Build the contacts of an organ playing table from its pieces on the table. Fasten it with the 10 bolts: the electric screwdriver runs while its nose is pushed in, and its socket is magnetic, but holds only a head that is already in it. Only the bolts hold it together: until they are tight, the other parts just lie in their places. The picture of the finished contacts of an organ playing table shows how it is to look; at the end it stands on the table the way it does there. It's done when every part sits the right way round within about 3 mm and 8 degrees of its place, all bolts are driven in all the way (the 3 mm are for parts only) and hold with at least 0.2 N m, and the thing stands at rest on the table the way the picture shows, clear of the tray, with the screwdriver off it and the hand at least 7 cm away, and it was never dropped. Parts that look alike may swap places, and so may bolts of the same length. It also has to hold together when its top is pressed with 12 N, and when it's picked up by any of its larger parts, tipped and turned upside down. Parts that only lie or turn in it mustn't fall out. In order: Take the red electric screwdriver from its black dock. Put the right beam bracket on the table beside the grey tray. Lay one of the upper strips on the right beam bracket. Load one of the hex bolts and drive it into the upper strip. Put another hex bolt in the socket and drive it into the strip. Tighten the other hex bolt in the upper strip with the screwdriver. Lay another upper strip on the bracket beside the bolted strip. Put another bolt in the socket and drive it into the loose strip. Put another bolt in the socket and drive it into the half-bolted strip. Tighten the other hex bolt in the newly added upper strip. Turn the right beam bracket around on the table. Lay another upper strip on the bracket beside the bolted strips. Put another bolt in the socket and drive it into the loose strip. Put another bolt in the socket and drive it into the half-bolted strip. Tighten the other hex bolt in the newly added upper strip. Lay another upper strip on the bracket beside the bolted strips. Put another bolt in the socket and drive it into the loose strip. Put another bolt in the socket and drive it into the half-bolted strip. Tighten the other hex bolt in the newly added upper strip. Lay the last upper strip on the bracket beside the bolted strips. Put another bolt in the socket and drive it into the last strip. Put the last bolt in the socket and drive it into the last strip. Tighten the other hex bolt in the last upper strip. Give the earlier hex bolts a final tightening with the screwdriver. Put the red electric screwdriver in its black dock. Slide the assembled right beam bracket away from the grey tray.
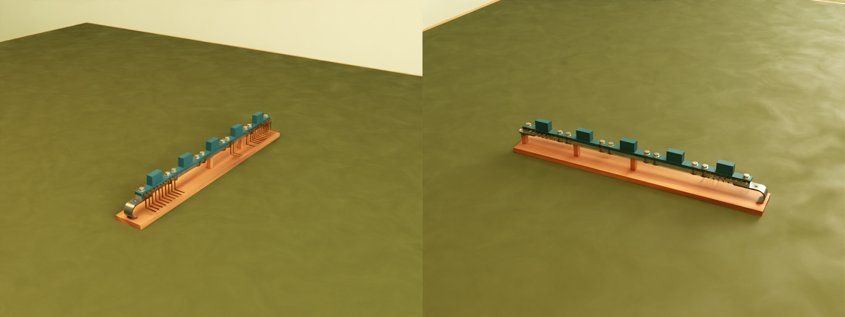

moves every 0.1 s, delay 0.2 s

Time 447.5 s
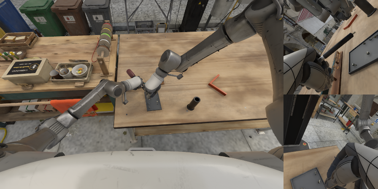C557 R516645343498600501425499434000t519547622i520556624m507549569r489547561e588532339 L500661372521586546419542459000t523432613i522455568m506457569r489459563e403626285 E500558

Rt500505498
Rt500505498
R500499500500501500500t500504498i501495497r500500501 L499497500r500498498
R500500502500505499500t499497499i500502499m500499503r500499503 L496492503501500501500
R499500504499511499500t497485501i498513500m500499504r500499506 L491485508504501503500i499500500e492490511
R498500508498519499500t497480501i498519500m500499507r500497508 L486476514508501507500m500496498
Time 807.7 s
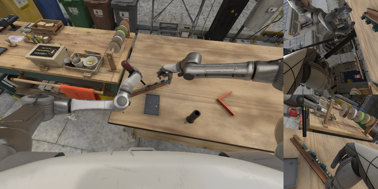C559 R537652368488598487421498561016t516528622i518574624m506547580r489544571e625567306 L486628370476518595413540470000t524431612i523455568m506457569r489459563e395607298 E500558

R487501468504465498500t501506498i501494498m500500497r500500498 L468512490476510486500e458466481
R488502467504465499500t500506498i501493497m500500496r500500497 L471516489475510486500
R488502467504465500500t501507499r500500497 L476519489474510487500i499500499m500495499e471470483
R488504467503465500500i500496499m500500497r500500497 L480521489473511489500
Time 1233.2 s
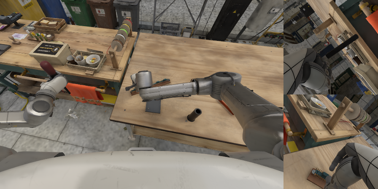C558 R492657359502600501464500593004t517536622i518566624m507547580r490543571e588596318 L387612348431506572428489431000t523434614i522455569m506457569r490461564e348548259 E500558

R550503489500490500500t500502500i500498500m500500497r500500497 L534488501499502496500i501500496
R546506489500491500500t499497501i499503502m500500502r500500503 L537494502498503493500
R534508492500493500500m500500502 L536501504496504489500r499492495
R521507495500495500500t499497501e518492491 L535506506494506485500
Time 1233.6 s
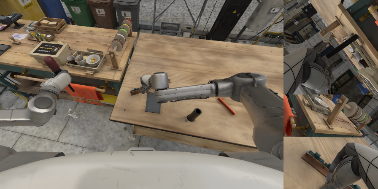C558 R509657355501600502452499588000t518541621i519560621m507547575r490543567e606591311 L398607348432508573427490433000t523434614i522455569m506457569r490461564e348551262 E500558

R510504497m500500503 L534510507493508483500
L533513508493508483500i500499496
L532515508492508483500
Rm500501501 L531517508491509483500
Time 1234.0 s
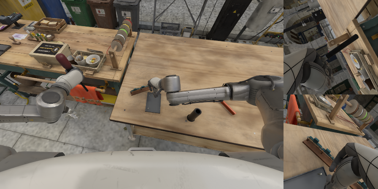C559 R514664355501600502446499584001t518538622i519564623m507546578r490543571e611592308 L409614352441526577421500439000t523434614i523455569m506457569r489461564e345561269 E500558

L530518508491508483500i499500496
L530518508491508483500
L530519509490508484500
L529519509490508484500e507510513
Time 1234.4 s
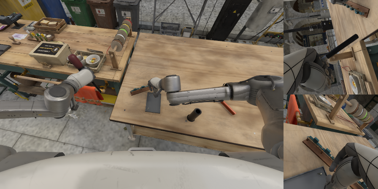C558 R519660353501600502446499584002t518538622i519564624m507547580r489543571e616588306 L428619354459548578416513447000t523434614i522455569m506457569r489461564e352562272 E500558

L529520507490508485500r499492494
L529521506489508486500
L529521506489508486500
L529520505489508486500
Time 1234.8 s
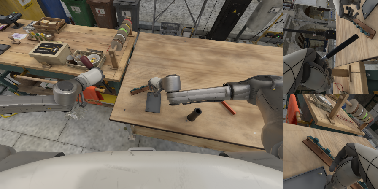C558 R519660353501600502446499584002t518538622i519564624m507547580r489543571e616588306 L442628358480565573415525454000t523434614i522455569m506457570r489461564e355567277 E500558

L528521505488508486500
L527522505488508486500i500500496
L525523503488508487500
L522522502488507488500
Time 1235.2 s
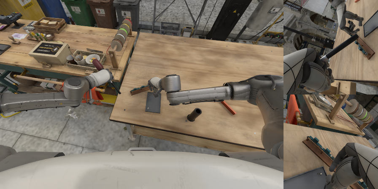C558 R519660353501600502446499584002t518538622i519564624m507547580r489543571e616588306 L456637360502579562416535459000t523434614i522455569m506457569r489461564e359576281 E500558

L516517500490505491500
L510510499494504494500
L504503499497502497500
Li501500496
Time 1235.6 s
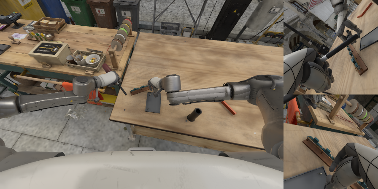C558 R519660353501600502446499584002t518538622i519564624m507547580r489543571e616588306 L466647361522586547419542460000t523434614i522455569m506457570r489461564e365586283 E500558

hold
L500499499
Lm499492495
hold
hold
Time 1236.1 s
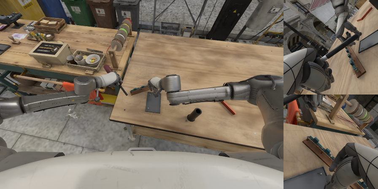C559 R515664354501600502446499584002t518538622i519564624m507547580r489543571e611592308 L463652362525586544419544460000t523434614i523455569m506457570r489461564e361592284 E500558

Li500499496
L500498499500500501500m500492495r500492494
Li499499496
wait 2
Lm501492495
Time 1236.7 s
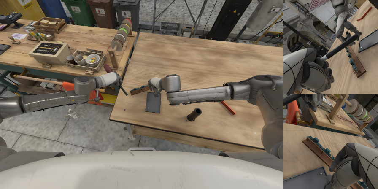C559 R515664354501600502446499584002t518538622i519564624m507547580r489543571e611592308 L462652362525586544419543460000t523434614i522455569m505457570r490461564e361591285 E500558

hold
hold
Li500500496
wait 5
Lr499492494
Lm499492495
hold
hold
hold
hold
Li501500496
hold
hold
Lm501492495
hold
hold
Li499500496
hold
hold
Lr499492494
hold
hold
Lm499493495
hold
R500501499
R498503499
R496507498
R494510497
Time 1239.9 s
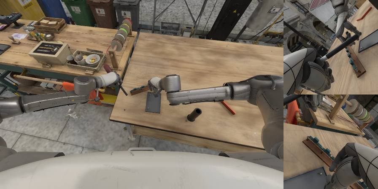C559 R514664354501600502446499584002t518538622i519564624m507547580r489543571e611592308 L462652362525586544419543460000t523434614i522455569m505457569r489461564e361591285 E500558

R494512498
R494511498
R496509498 Lm501492495
R498507498 Li501500496
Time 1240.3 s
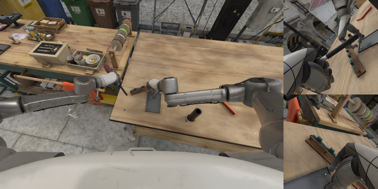C559 R512668354501600502446499584002t518538622i519564624m507547580r489543571e608596307 L462652362525586544419543460000t523434614i522455569m505457569r489461564e361591285 E500558

R499506499
R500504499
R501502499
R501501499
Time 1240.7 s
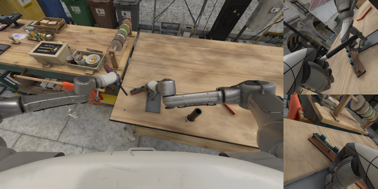C558 R515668352501600502446499584002t518538622i519564624m507547580r489543571e611595305 L467648361525586544419543460000t523434614i523455569m506457569r489461564e365587284 E500558

hold
R500500499499499500500 Li500500496
hold
R501500499500500500500i500500501 Li499500496
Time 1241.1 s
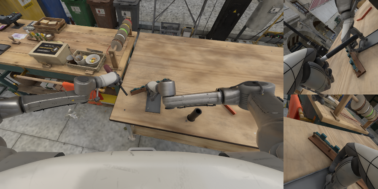C558 R515669352501600502446499584002t518538622i519564623m507547580r489543571e611595305 L467648361525586544419543460000t523434614i523455569m506457569r489461564e365587284 E500558

R501500499 Lm499492495
hold
hold
Rt500501500i500499500
Rt500504500i500495500
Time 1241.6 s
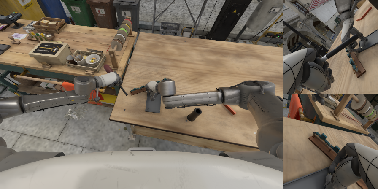C558 R515669353501600501445500584001t518538622i519564624m507547580r489543571e611595305 L467648361525586544419543460000t523434614i522455569m505457569r489461564e365587284 E500558

Li500499496
Rt501504500
Rt501504500i501496500 Lm501492495
Rt501504500i501496500
Rt500501500i500499500
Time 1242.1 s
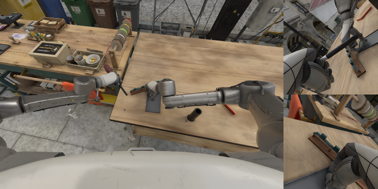C558 R515669353501600501445500584000t518542622i519559623m507547580r489543571e611595305 L467648361525586544419543460000t523434614i522455569m505457569r489461564e365587284 E500558

Rt500504499i500497499m500500499r500500499
Rt500505498i500496498m500500496r500500497
hold
Rt500506498i501495498m500500496r500500497
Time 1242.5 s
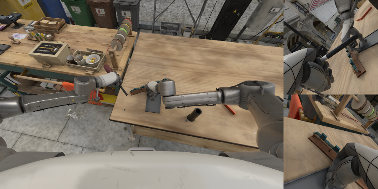C558 R515669352501600501445500584000t519544622i520556623m507547580r489543571e611595305 L467648361525586544419543460000t523434614i522455569m506457569r489461564e365587284 E500558

Rt500506498m500500497r500500497
Rt500506498m500500497r500500497
R500499499t500506498m500500497r500500497
R500497499t500506497m500500497r500501497 Li501500496
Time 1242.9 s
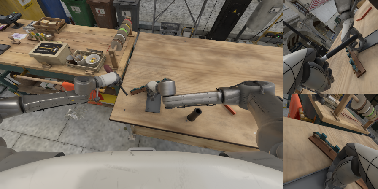C558 R515669352501600501445500584000t519545622i520556623m507547575r490544566e611595305 L467648361525586544419543460000t523434614i522455569m506457569r489461564e365587284 E500558

R500495499t500506497m500500497r500501497 Lm499492495
R500494499t500505497m500500497r500501497
R500493499t500505497m500500497e500493503
R501493499t500506497m500501497r500501498
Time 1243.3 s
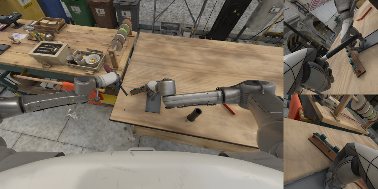C558 R515668352501600501445500584000t519545622i520556623m507547571r489544563e611595305 L467648361525586544419543460000t523434614i523455569m506457569r489461564e365587283 E500558

R501494499t501506497
R501496499t501506498r499502499
Li500499496
Lm501492495
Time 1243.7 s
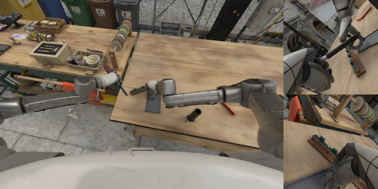C558 R515666352501600501445500584000t519544622i520556623m507548568r489545560e611593306 L467649361525586544419543460000t523434614i523455569m505457569r489461564e366588283 E500558

Li499499496
Rt500506497i501495497
Rt500506497
Rt500506497
Rt501506497
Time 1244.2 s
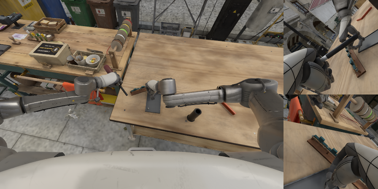C558 R515666352501600501445500584000t519545622i520556623m507548568r489547560e612593306 L467649361525586544419543460000t523434614i522455568m506457569r489461564e366588283 E500558

Rt501506497 Li500500496
Rt501506498
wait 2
Rt500505497 Lm499492495
Rt500505497
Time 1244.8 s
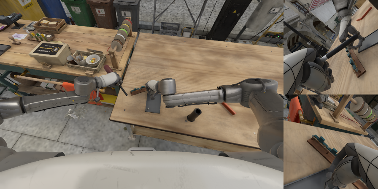C558 R515666352501600501445500584000t519545622i520556623m507548568r489547560e612593306 L467649361525586544419543460000t523434614i522455569m506457569r489461564e366588283 E500558

Rt500505497
hold
hold
R500497499500498500500
R501494498500493500500
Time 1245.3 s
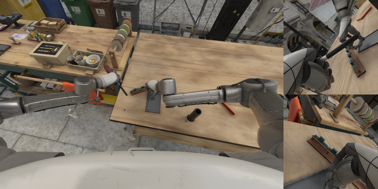C558 R515666352501600501445500584000t519544622i520556623m507548568r489547560e612593306 L467649361525586544419543460000t523434614i522455569m505457569r489461564e366588283 E500558

R502492496500486500500 Lm501492495
R502490495500478500500 Li501500496
R502489494500472501500e507462515
R502490494500469501500
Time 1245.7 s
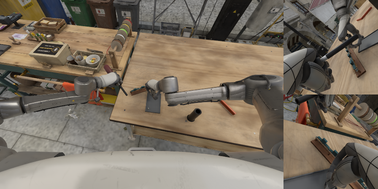C558 R515664351501600501433500574000t519544622i520556623m507548568r489547560e613589307 L467649361525586544419543460000t523434614i522455569m506457569r489461564e366588283 E500558

R503492493499467500500
R503492493499467500500
R503492493499467501500 L503499499i500499496
R502493492499467501500 L508500500
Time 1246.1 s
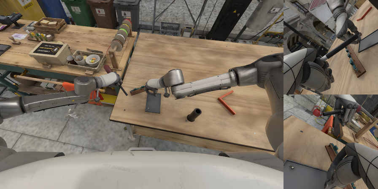C559 R511664350501600502407500536000t519544622i520556623m507548568r489547560e610575316 L462653362525586544419543460000t523434614i523455569m506457569r489461564e361592285 E500558

R503492492499467500500 L516501502500500499500i499499496
R504492492499467499500e419430532 L525503504
R505491493500468499500 L533505504500499498500r500492495e522513520
R505491489499467499500e448474511 L538506504m499492495
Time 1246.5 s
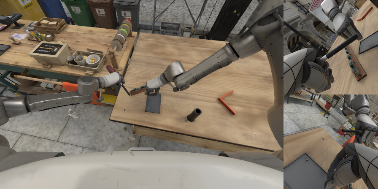C559 R512662347498600502401498487000t519544622i520556623m507548568r489547560e593547330 L467654363526586544419544460000t523434614i522455568m506457569r489461564e363593286 E500558

R506491484499470499500e471489505 L539506502499499499500
R508489478499475498500t500506498e486491502 L540505501499500499500
R506488476499483499500t500506498 L538507497499500498500
R502488479499491499500t500506498e501494498 L532506494r499492494
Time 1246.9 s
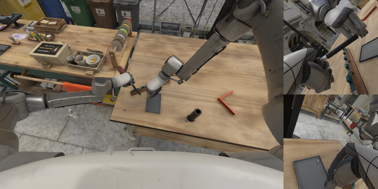C558 R517655341498600502417499444000t519544622i520555622m507548568r489547560e577530335 L487654365527586543421546459000t523434614i522455568m505457570r490460564e377596295 E500558

R499491486t500504498i500497499 L525505491
R498494495t500504498m500500502r500499502e502502500 L517503491
R498497500t500504498 L510501494i501500497m501492495
R499499500499500500500t500504498m500500503 L505500495500500499500
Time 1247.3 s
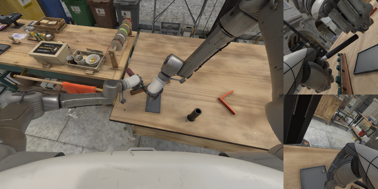C558 R513653332499600502424500435000t519545622i520556623m507548568r489547560e573530332 L495660361529586542422547459000t523434614i522455568m505457570r490460564e381606299 E500558

Rt500504498r500499501 L501499497
Rt500505498
Rt500505498
Rt500505498
